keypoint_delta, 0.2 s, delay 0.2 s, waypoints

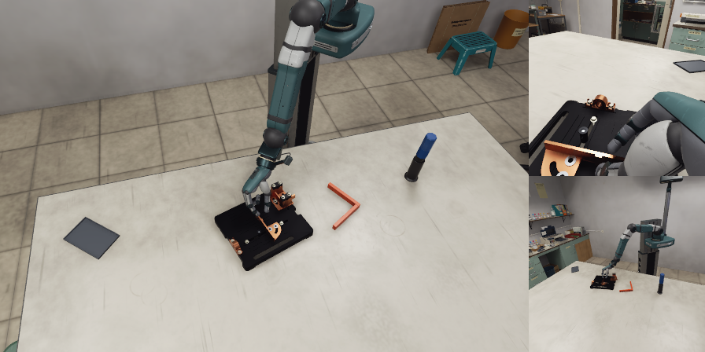R -4 984 688, 27 80 -53, -91 3 -41, 6, tips 15 32 125, 16 62 125, 6 44 74. Base. Camera 1047, 0 76 65, 100 0 0

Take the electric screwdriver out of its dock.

R501494516502500502494500498t500500500i500500499m500500500 B500500500
